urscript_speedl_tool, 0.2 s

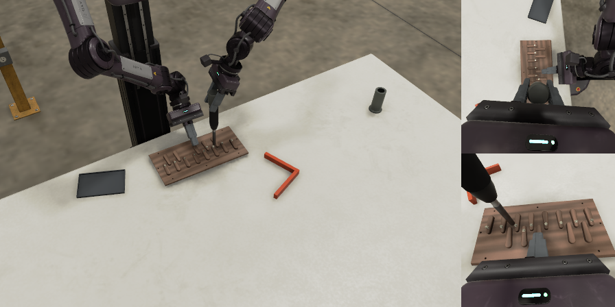R -121 1112 1075, 33 70 -63, -88 0 -47, 0. L -60 930 1063, -41 90 -16, -36 0 93, 34. Base. Camera 1148, 0 74 68, 100 0 0

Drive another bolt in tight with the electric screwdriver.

speedl(in_tool([0.000, 0.000, 0.000, 0.00, 0.00, 0.00]), a=5) # right
rq_move(255) # right
speedl(in_tool([0.003, 0.001, 0.015, 0.00, 0.00, 0.00]), a=5) # left
rq_move(255) # left
set_base([0.000, 0.000, 0.00])
